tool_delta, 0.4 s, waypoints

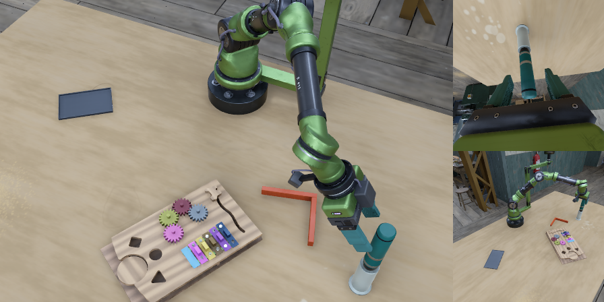R 256 785 454, 52 83 -20, 36 0 93, 66. Camera 993, 0 78 63, 100 0 0

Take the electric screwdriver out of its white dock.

R500494554500500500500
